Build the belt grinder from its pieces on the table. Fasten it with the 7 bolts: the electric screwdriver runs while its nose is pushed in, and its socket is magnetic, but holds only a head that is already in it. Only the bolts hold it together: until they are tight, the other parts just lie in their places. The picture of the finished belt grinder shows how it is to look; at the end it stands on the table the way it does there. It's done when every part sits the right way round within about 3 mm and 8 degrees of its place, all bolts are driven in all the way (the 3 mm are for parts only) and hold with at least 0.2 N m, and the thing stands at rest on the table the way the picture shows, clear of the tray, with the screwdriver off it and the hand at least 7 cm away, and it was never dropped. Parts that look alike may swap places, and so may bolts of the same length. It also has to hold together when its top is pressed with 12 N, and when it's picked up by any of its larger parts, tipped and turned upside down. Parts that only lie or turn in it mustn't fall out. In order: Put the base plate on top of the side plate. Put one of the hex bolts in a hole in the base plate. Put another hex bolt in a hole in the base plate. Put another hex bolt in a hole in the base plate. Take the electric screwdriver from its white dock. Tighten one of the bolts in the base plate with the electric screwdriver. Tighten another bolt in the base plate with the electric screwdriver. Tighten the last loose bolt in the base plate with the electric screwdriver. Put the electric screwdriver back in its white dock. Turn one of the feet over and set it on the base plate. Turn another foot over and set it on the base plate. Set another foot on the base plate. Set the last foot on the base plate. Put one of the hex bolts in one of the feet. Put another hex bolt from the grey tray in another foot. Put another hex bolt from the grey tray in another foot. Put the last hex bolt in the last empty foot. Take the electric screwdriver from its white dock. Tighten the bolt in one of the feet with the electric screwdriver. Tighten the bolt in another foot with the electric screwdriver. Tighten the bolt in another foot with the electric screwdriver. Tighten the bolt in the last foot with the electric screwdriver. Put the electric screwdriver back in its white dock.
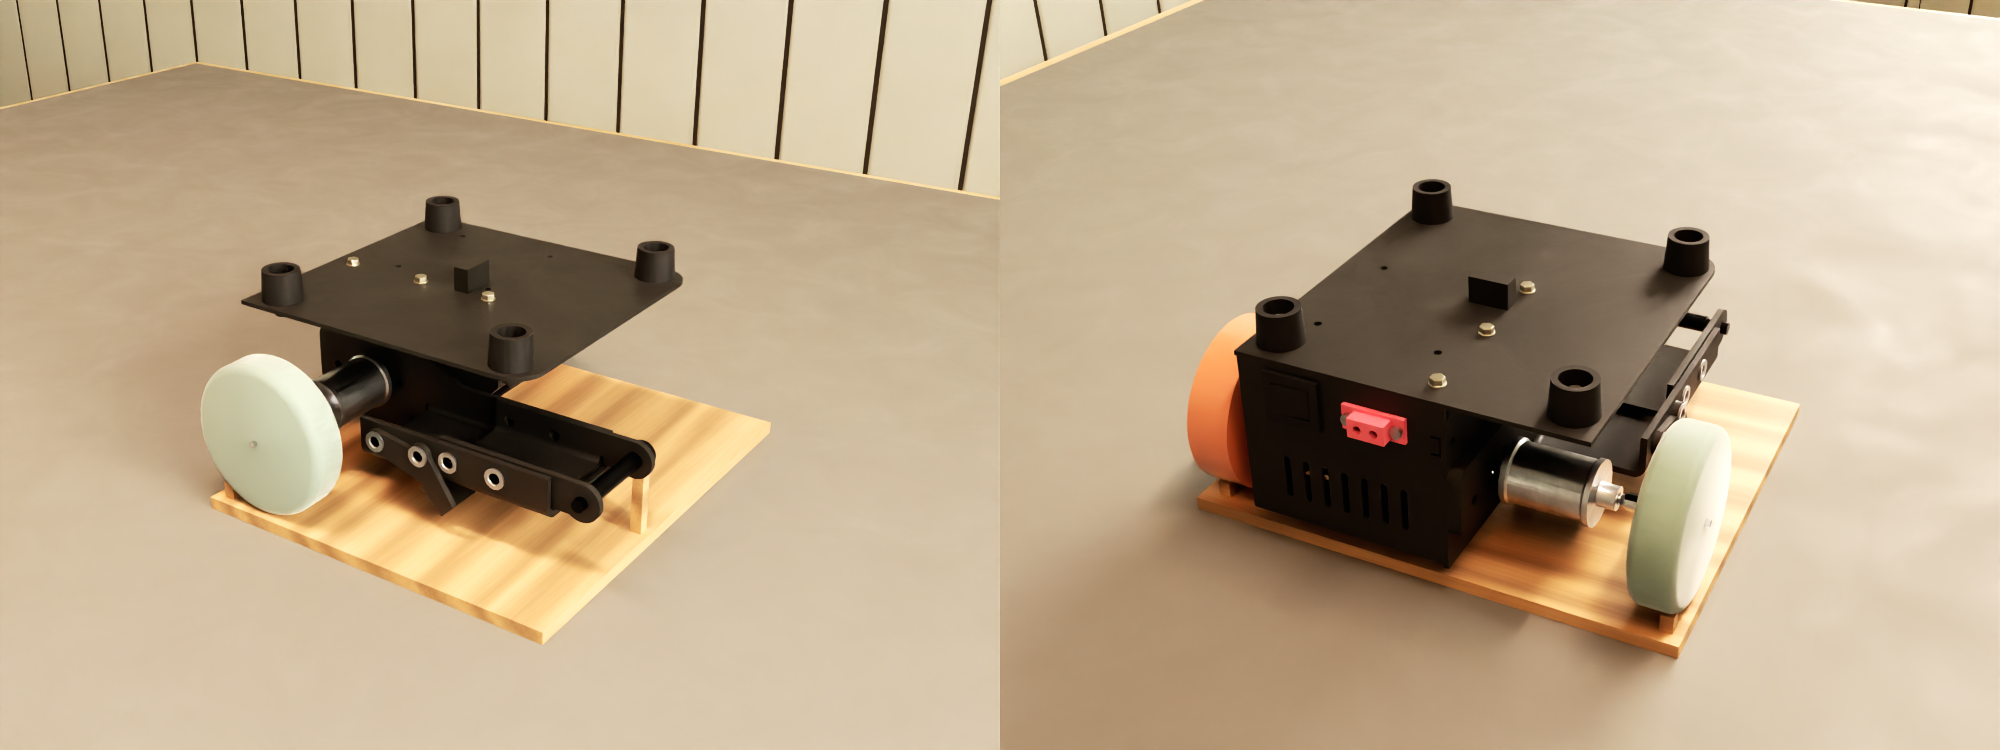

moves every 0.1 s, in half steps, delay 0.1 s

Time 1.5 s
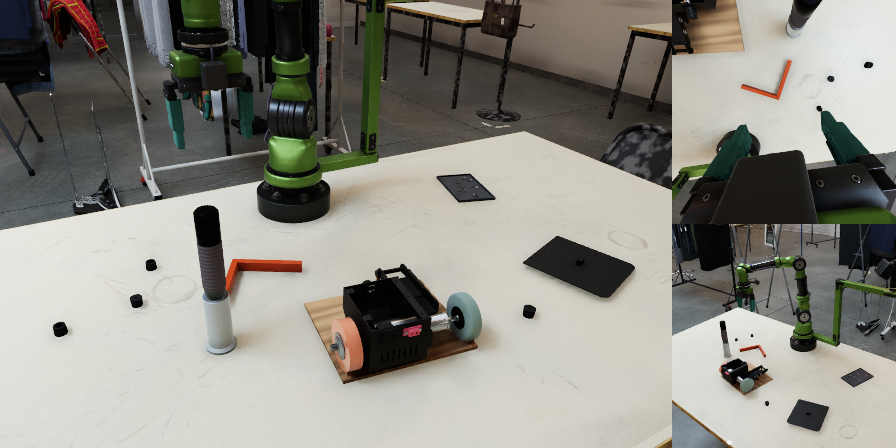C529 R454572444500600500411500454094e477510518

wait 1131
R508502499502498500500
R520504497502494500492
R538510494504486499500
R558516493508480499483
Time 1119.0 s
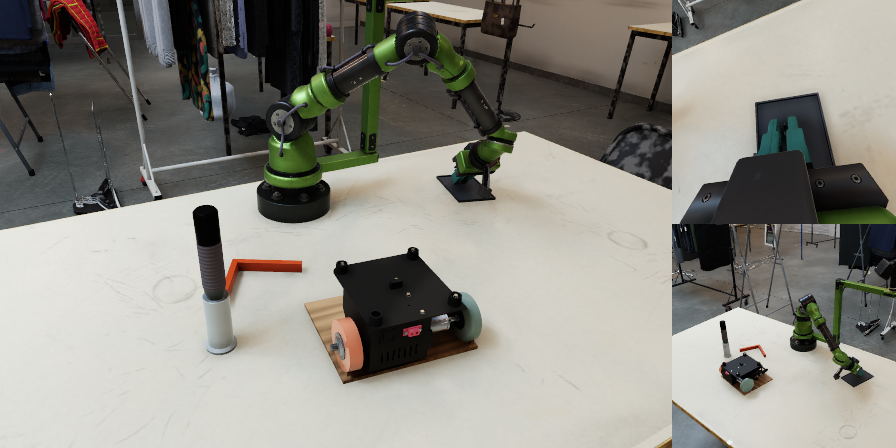C529 R582637557485571569598500521012e538542501

R500488500
R500482498506500501500
R500474498512500502500
R502466498515500504500
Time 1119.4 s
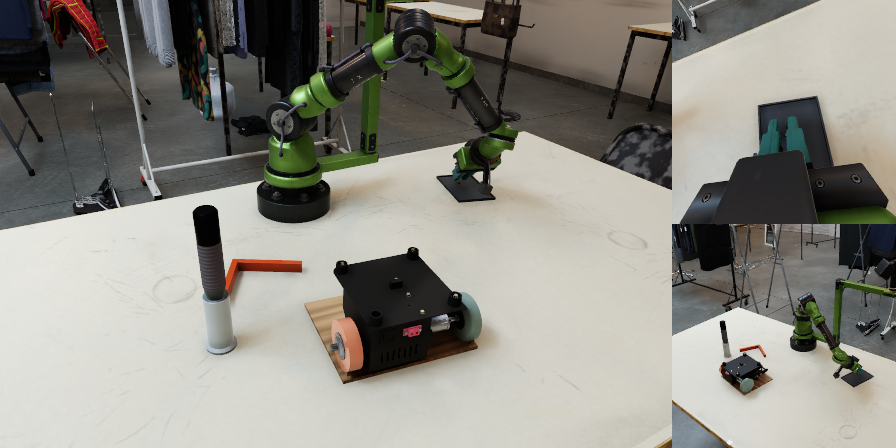C529 R582634557485569571598500521012e537541500

R500464500519500503500
R500470500517500504500
R500478500512500502500
R502488500
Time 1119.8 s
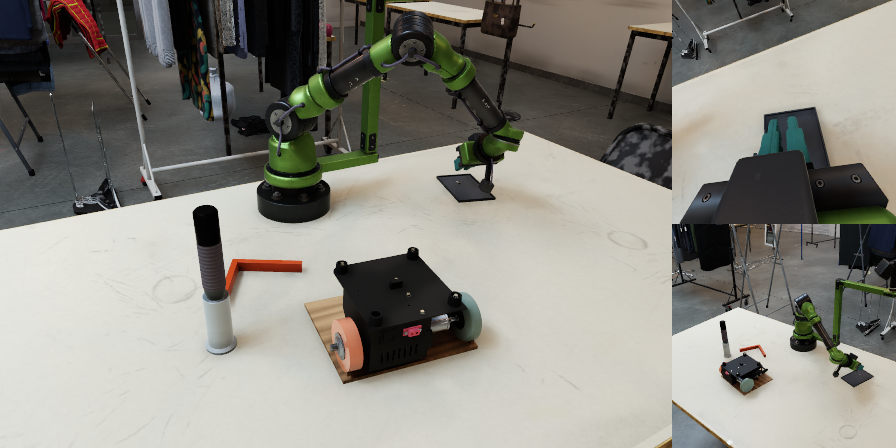C529 R582627557483559579598500521012e536542496

R500496500502500502500
hold
hold
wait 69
R500508500e501508492
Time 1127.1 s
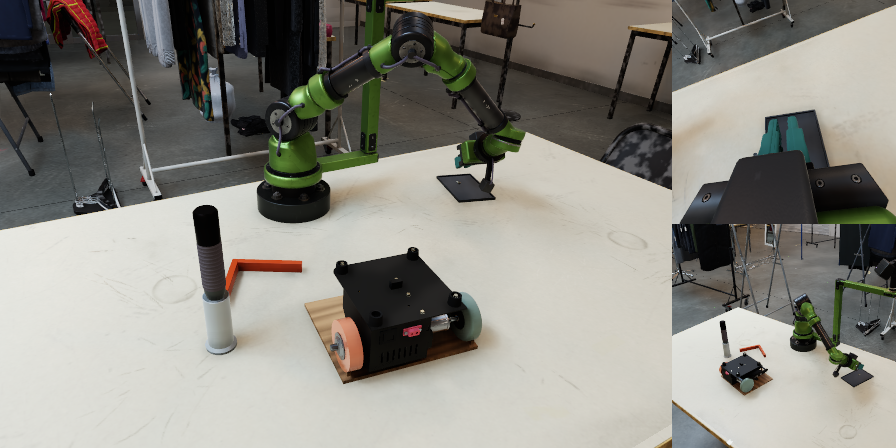C529 R582626557483558580598500521012e536542495

R500516500500502500500
R500528502500504500500
R502540502500504500500
R500540502
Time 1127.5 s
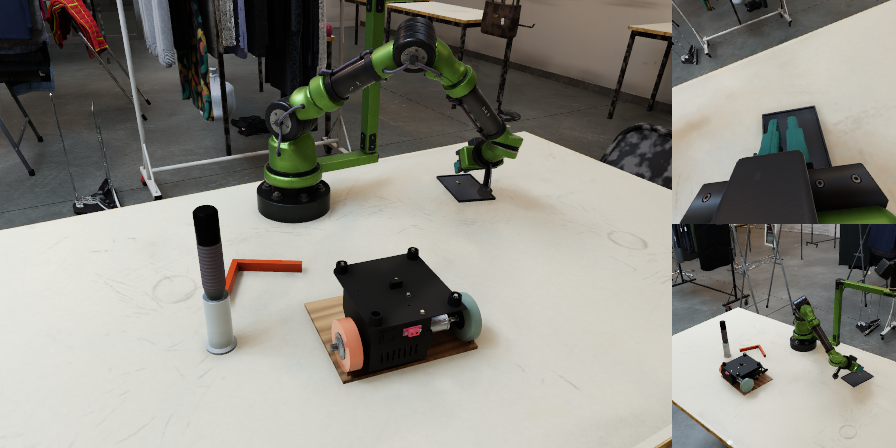C529 R582631557484558580598500519012e537544494

R498534500500502500500
R498522500
R500510500
R500504500
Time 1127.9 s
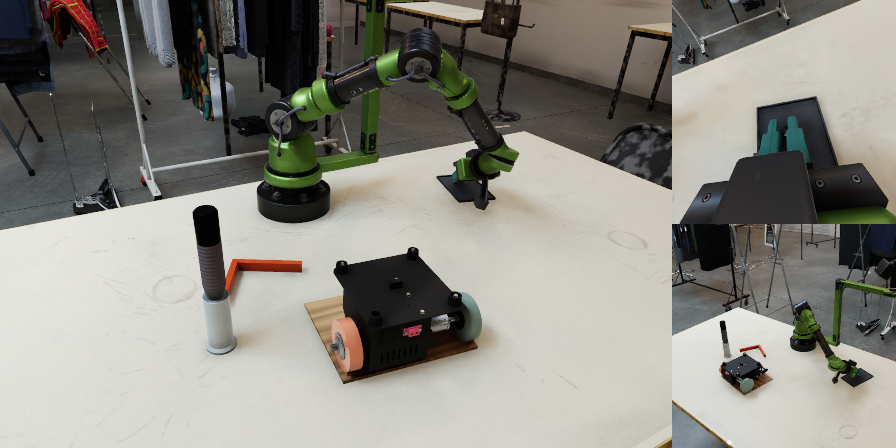C529 R582637557485558580598500518012e539549493

hold
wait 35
R500500500500500500488
hold
hold
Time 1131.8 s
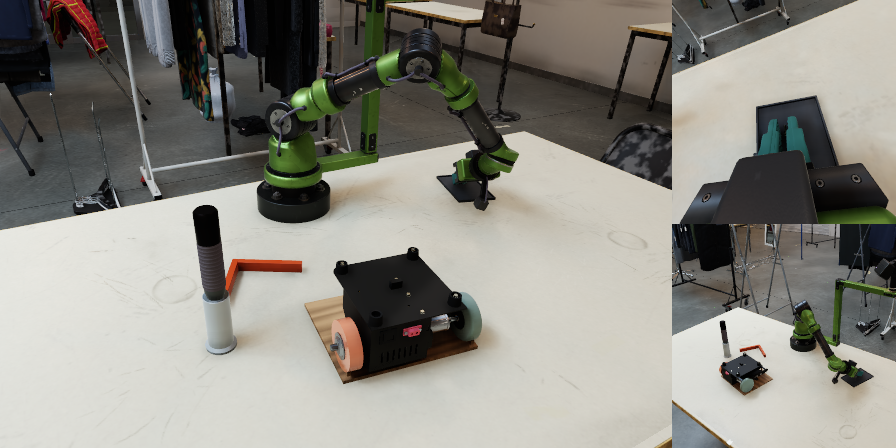C529 R582637557485558580598500518012e539549493

hold
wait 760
R500496500
R500492500
R500486500
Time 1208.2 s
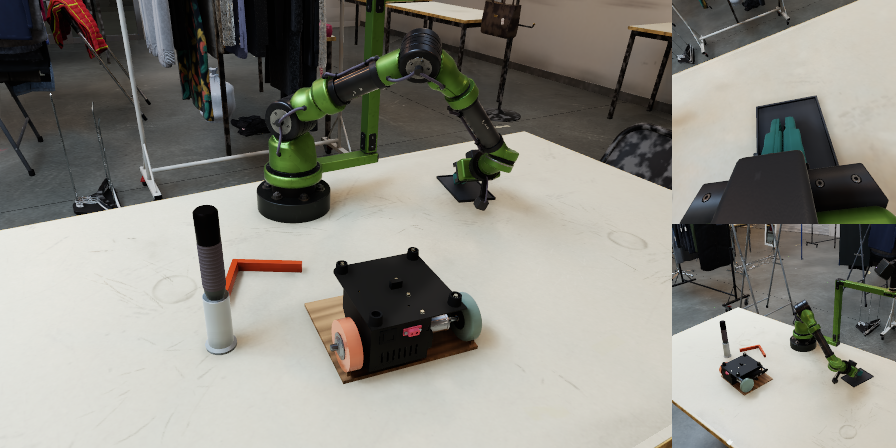C529 R582637557485558580598500518006e539549493

R500482498
R498480486496502501500
R496480470492504501500
R492482449486506504500
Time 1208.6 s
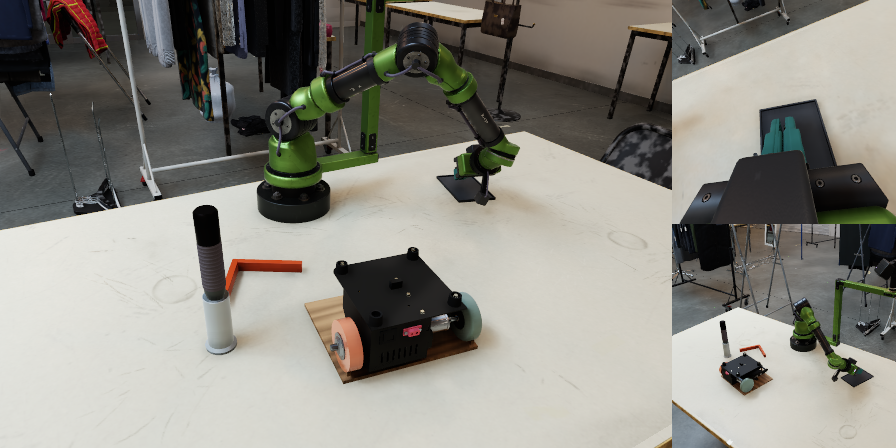C529 R582634556485559580598500518006e537545494

R488488431481508507500
R485492415477510509500
R482494406475514510500e463464495
R477492402473514510500
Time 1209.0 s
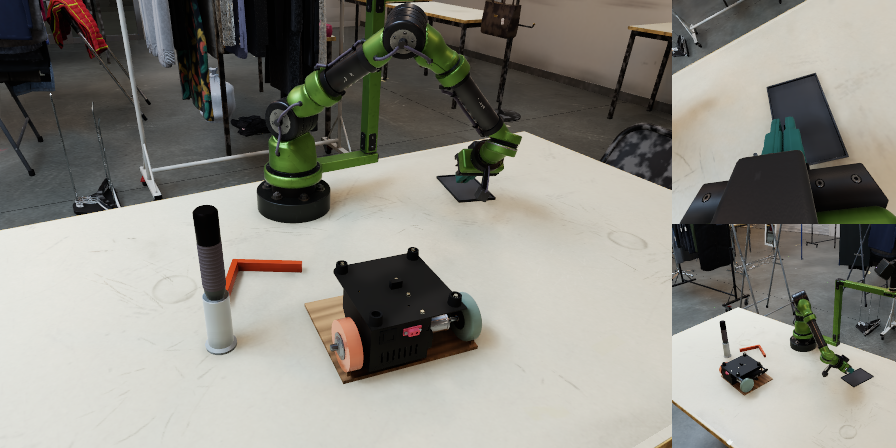C529 R580631542488568572599507511006e531538494

R477492400475516510500
R477490400477516509500
R475488401477516509500
R475484401479516507500
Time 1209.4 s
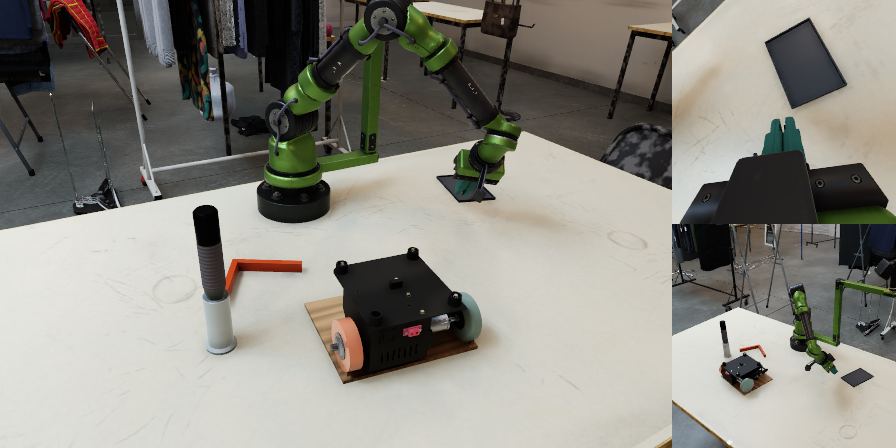C529 R574629520490580559599515496006e523531494

R473484401479518507500
R473482401481518509500
R471482401481516509500e475488492
R471482403481516507500
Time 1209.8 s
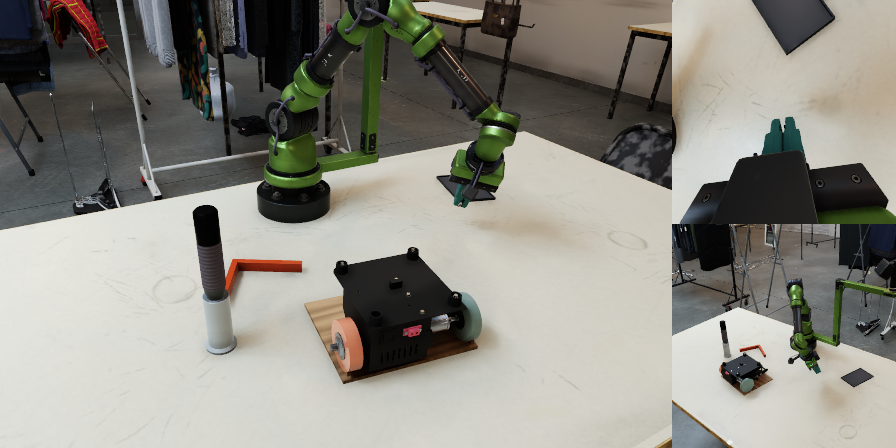C529 R569625498492588547596519481006e517526494

R470482405483518507500
R468476406483518507500
R466474404483518507500
R466472404483518507500
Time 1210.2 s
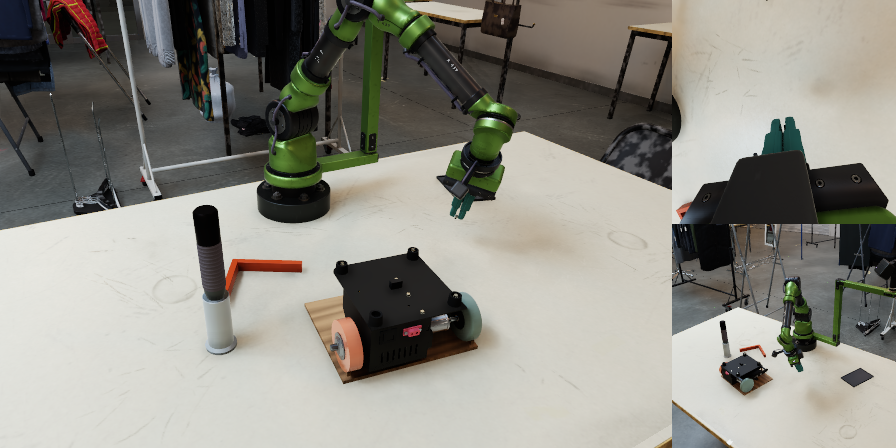C529 R562620477493593536592520465006e512524493

R466470404483520507500
R466470406483520507500
R464470410483520507500
R461470415483520507500
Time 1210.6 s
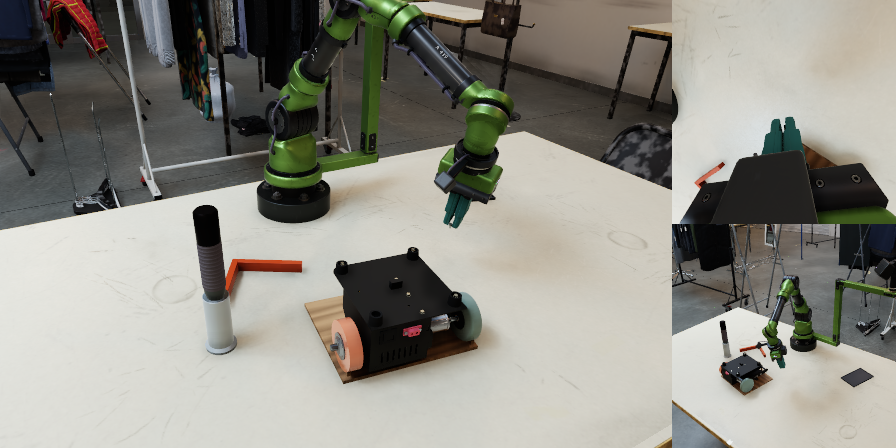C529 R555615458493596526585519451006e509523491

R457472413483520507500e486502486
R455476412483522507500
R453482412481522509500
R451486412479522509500e519514491
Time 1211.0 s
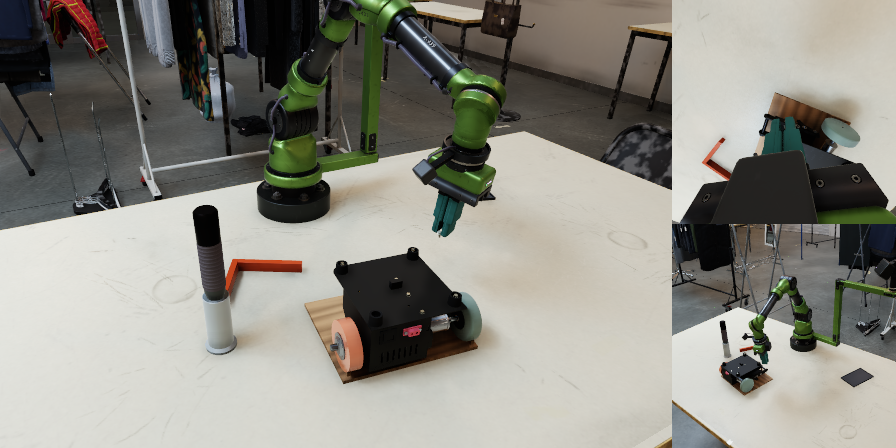C529 R545607436492599514574515434006e507524488

R448492411479524511500e534520495
R453498412479524511500e539528490
R451506414478522513500e542536484
R451512416478520513500e539540480
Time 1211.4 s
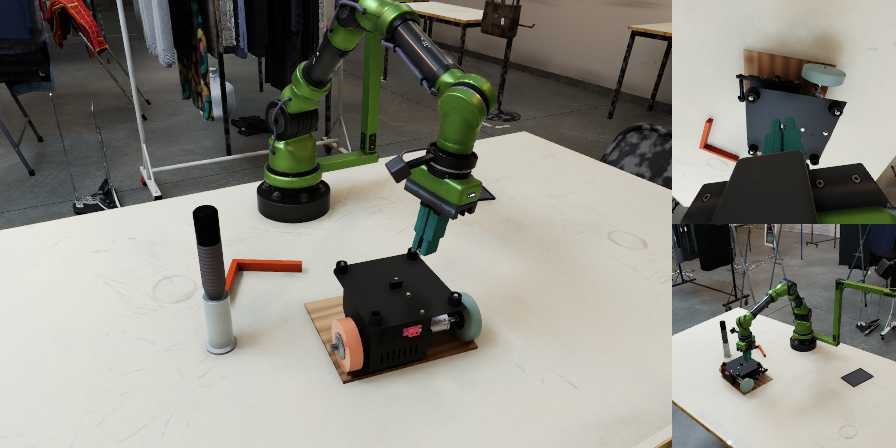C529 R535605419486599503562511422006e513529485

R452518422478518513500e535544477
R458516433482516513500
R466512446485512510500e519534481
R474510463489508508500
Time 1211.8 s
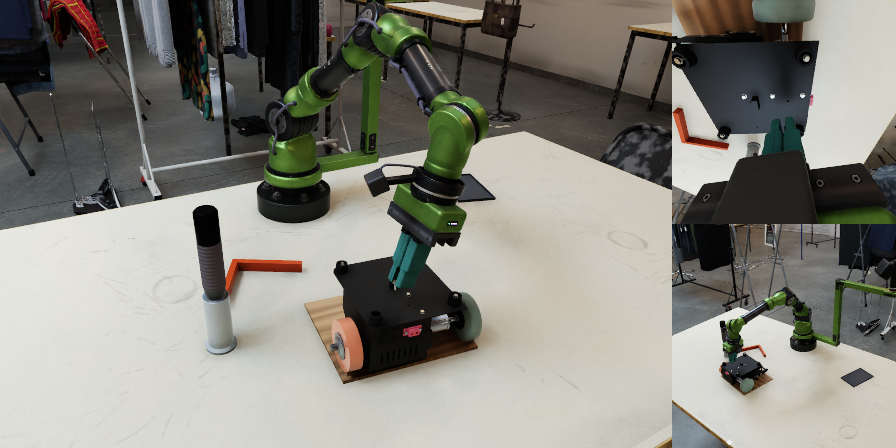C529 R523608400474596489547503412006e520538480

R487508478493504505500
R492504489
R498500498498502500500
R500500500
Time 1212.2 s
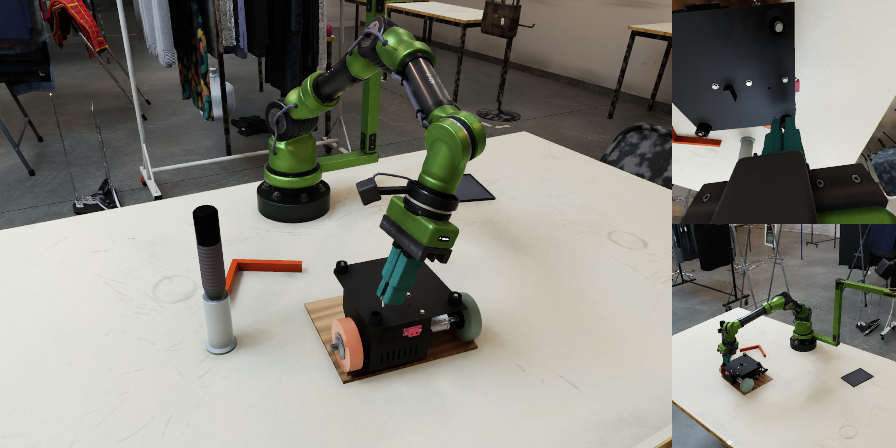C529 R519610394470594485543500410006e522542478

hold
hold
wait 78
R498500498
R495500495
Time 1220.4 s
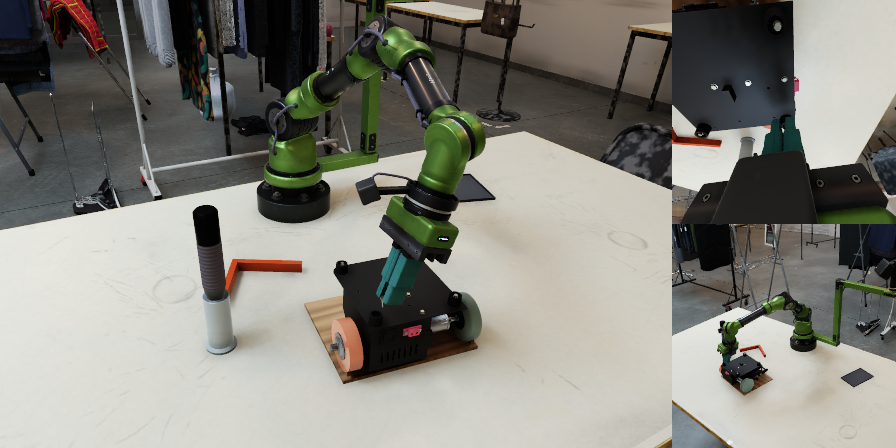C529 R519610394470594485543499410006e522541478

R491502493
R489506494
R491510495
R496512499
